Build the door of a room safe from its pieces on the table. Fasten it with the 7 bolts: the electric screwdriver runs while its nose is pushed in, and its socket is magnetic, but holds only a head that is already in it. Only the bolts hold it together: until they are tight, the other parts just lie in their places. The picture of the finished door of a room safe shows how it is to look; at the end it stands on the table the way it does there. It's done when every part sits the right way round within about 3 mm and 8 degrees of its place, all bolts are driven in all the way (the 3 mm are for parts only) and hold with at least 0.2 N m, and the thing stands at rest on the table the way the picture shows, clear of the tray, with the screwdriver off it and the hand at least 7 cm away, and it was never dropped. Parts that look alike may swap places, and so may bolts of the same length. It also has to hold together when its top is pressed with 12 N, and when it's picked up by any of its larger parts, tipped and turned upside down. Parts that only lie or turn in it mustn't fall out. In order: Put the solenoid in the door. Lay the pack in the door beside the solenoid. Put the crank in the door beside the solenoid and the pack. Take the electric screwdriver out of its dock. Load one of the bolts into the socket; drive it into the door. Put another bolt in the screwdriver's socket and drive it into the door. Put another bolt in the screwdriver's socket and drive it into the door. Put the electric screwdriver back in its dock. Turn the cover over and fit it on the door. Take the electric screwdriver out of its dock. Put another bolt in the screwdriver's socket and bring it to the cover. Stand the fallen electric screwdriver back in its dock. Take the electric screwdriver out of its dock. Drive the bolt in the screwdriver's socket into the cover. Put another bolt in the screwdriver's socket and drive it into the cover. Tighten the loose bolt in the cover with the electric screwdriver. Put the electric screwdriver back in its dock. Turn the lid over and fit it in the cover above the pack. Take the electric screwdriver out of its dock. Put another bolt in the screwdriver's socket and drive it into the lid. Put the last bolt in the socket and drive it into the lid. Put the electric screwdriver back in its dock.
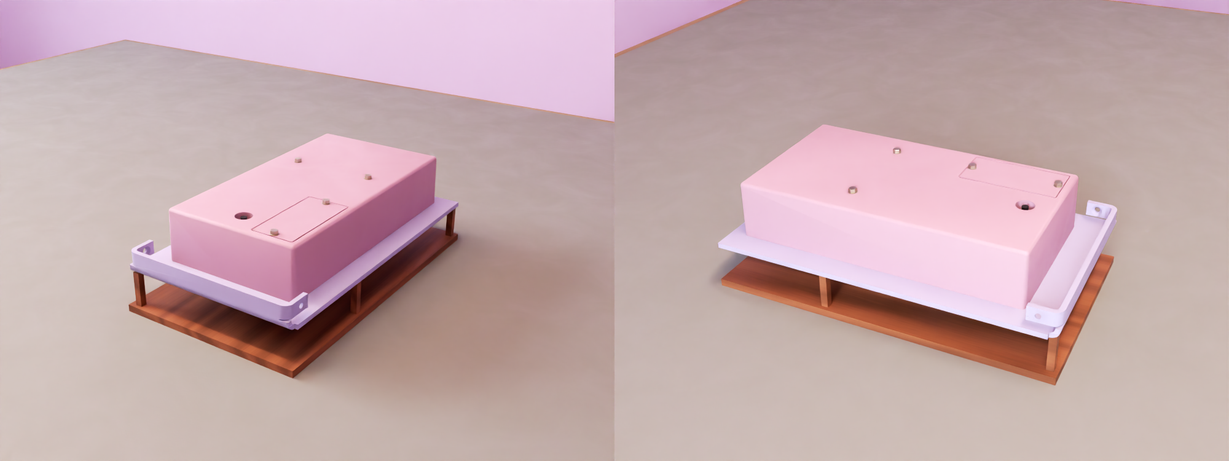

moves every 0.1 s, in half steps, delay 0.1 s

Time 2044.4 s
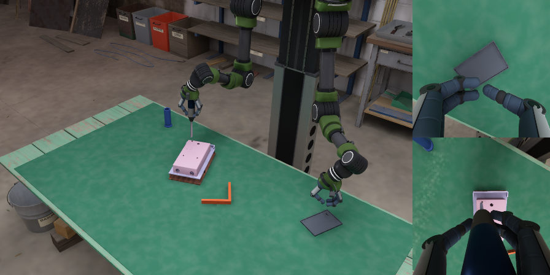C533 R479744676500600504597501477026t500480643i512524646m488521646e547722731 L617779548500600500403500524001t500509630i512491630m488492630e630718630

L501502504498502502500t500499499i500501500m500501500
L503506509491506503500t500495496i500504498m500504498
L506514513485512503500t500490493i500507496m500508496
L509520520479518504500t500487491i500510494m500510494
L512526524473524505500t500490493
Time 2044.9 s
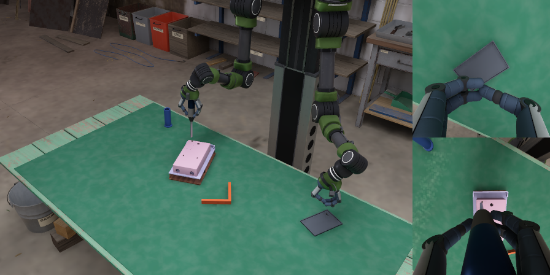C533 R479744676500600504597501477026t500480643i512524646m488521646e547722731 L617780549498600495404500527000t500503626i512496629m488497629e630719633

L511530528470526507500t500491494
L513532529468528509500m500508496
R500498502t500518494 L513532529466528508500t500492495i500507496
Ri500482494 L513534529466528508500t500493496i500507497m500507497
L513536529466528508500t500494496i500506497m500506497
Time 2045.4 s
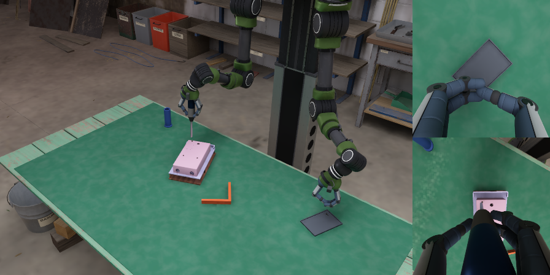C533 R479744676500600504597501477026t500480644i512524646m488521646e547722731 L619787553491597476410502544000t500501626i512497629m488498629e630721645

Rt500518493 L514536527466528508500t500495497i500505497m500505497
L514536527466528508500t500495498i500504498m500505498
L514536527466528508500
L514538527468528509500t500496498i500504498m500504498
L512538524468528509500t500498499i500503499m500503499
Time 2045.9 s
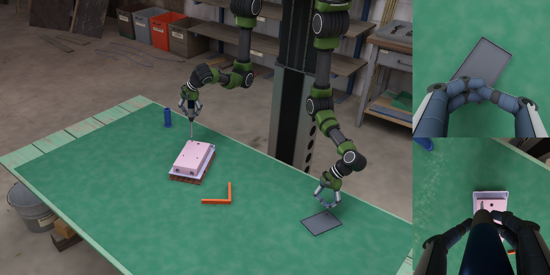C533 R479744676500600504597501477026t500480644i512524646m488521646e547722731 L621794558479588458420509559000t500502627i512497630m488497630e629722653

L511538520468526507500t500499499i500502499m500502499
L507538518472524507500
L504534511479518504500
L503528507485512503500t500496498i500503498m500503498
L502520502i500504498
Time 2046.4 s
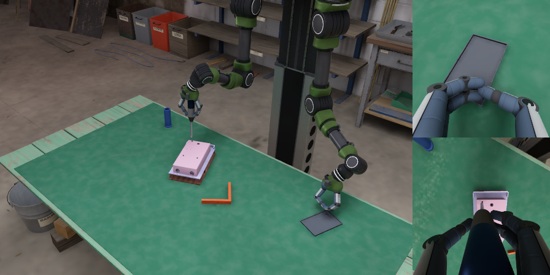C533 R479744676500600504597501477026t500480644i512524646m488521646e547722731 L623801560467578446429517569000t500503628i512497630m488497630e629722654

L502514500
L500508498500500500500t500498498i500503498
L499502496t500498499i500502499m500502499
L497500493
L497500493t500497498i500503498m500503498
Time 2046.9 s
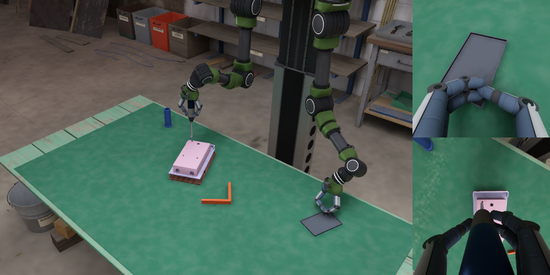C533 R479744676500600504597501477026t500480644i512524646m488521646e547722731 L622803560466576445430519569000t500503628i512497630m488497630e630722653

L497500493t500497498
L497500493
L497498493
L497498491
L497498491
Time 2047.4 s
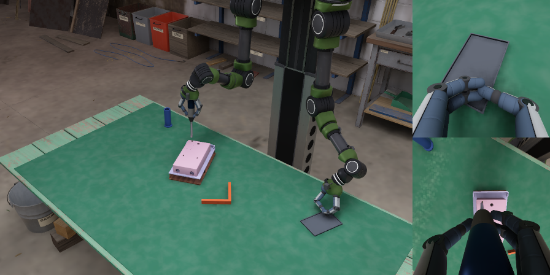C533 R479744676500600504597501477026t500480644i512524646m488521646e547722731 L622803558466577445430519569000t500503628i512497630m488497630e630722651

L497498491
L497498491
L497498491
L497498493
L497498493
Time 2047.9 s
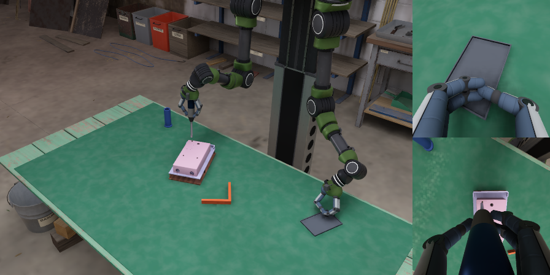C533 R479744676500600504597501477026t500480644i512524646m488521646e547722731 L621803556466577445430519569000t500503628i512497630m488497630e631721650

L497498493
L497498493
L497498493
L499498494
L500496498
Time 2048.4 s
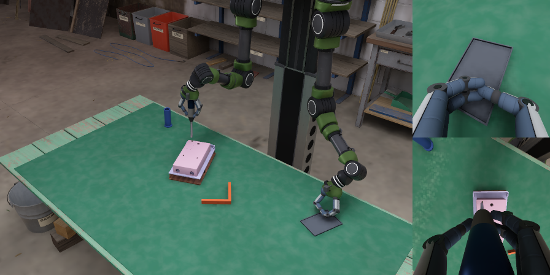C533 R479744676500600504597501477026t500480644i512524646m488521646e547722731 L620803555466577445430519569000t500503628i512497630m488497630e631721648

L502492502
L501486504
L501480504
L501470504
L501470504
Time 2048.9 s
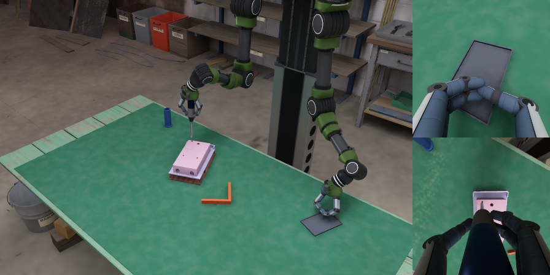C533 R479744676500600504597501477026t500480644i512524646m488521646e547722731 L620801555466577445430519569000t500503628i512497630m488497630e631721650

hold
L502488502
hold
hold
hold
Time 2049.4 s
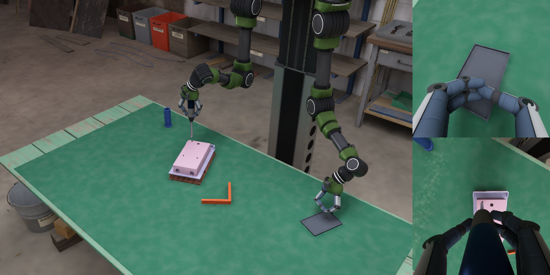C533 R479744676500600504597501477026t500480644i512524646m488521646e547722731 L621798555466577445430519569000t500503628i512497630m488497630e630722651

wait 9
R502488502
R504470503
R504448503
R504430503
R502424502
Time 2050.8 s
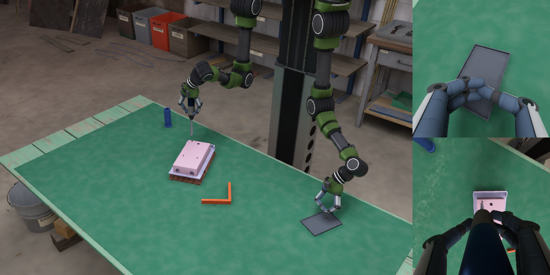C533 R479737676500600504597501477026t500480644i512524646m488521646e545722729 L621798555466577445430519569000t500503628i512497630m488497630e630722651

R500432502
R500448502
L500498502
hold
hold
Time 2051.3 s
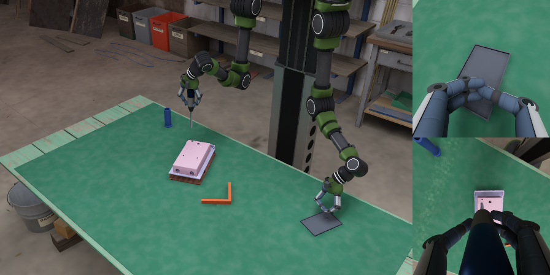C533 R479729676500600504597501477026t500480644i512524646m488521646e542721725 L620798555466577445430519569000t500503628i512497630m488497630e630722651

hold
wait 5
R501496504
R501486504e500490500 L502490502e500490500
R501470504e500474500 L502474502e500474500
R500452502e498454500 L502454502e500454500
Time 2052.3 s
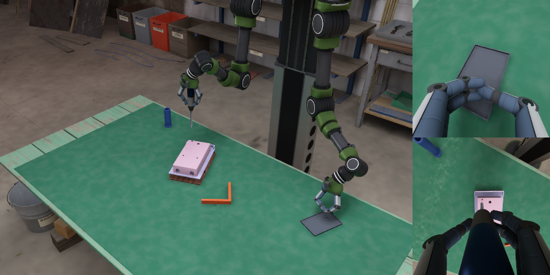C533 R479727677500600504597501477026t500480644i512524646m488521646e542720725 L620796555466577445430519569000t500503628i512497630m488497630e630720651

R500440502e498442500 L502442502e500442500
R502440502e500440500 L500440502e500440498
R502450502e500450500 L500450502e500450498
hold
hold
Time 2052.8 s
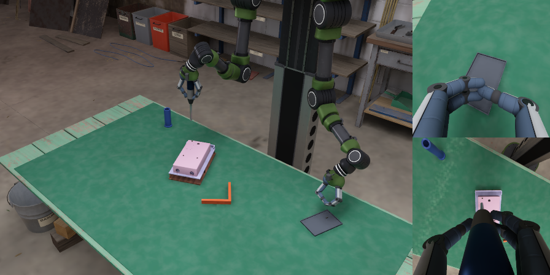C533 R479718677500600504597501477026t500480644i512524646m488521646e542710725 L620787555466577445430519569000t500503628i512497630m488497630e630710651

hold
hold
hold
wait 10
L504500501501504496500t500499499i500501499m500501499
L506502499503508492500t500504501i500496500m500496500
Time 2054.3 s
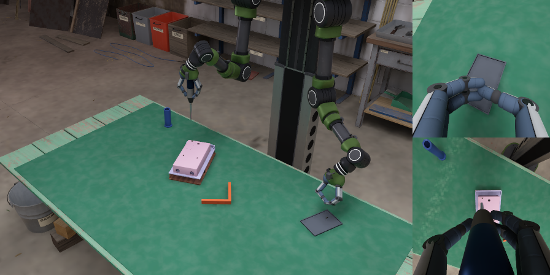C533 R479717677500600504597501477026t500480644i512524646m488521646e542710725 L620786555466577445430519569000t500503628i512497630m488497630e630710651

L508504499507516485500t500509501i500492500m500492500
L509506497510524479500t500510501i500492500m500491500
L511508498513530474500t500507501
L511508496513532472500
L511510498513534470500
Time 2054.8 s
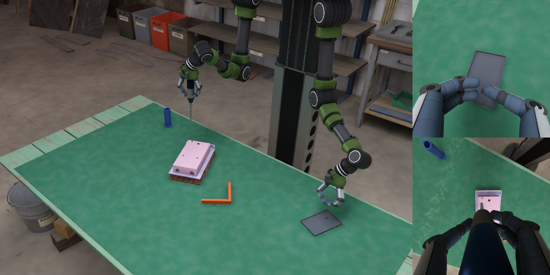C533 R479717677500600504597501477026t500480644i512524646m488521646e542710725 L622788554469584455445522580009t500513629i512488630m488488630e631709645

L511510496514534468500
L511512496516534468500
L511510496516534468500
L511510496516534468500
L511510498513536470500
